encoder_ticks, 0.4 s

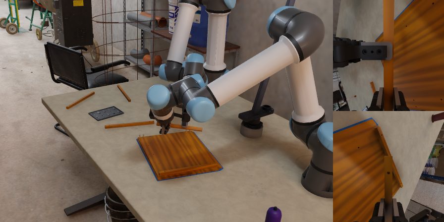R joints 32 7 144 195 81 81, 372 -21 901, 50 50 -71, 50 50 70, 9. L joints 22 23 99 100 49 149, 439 -45 901, -50 -50 -70, 50 50 -71, 12. Camera 1157 989 1547, -51 -75 -43, -83 55 4
2414,2126,3691,4272,2971,2967,9,2297,2311,3172,3189,2610,3742,12

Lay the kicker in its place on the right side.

2415,2126,3691,4272,2973,2969,0,2296,2309,3173,3189,2610,3743,36
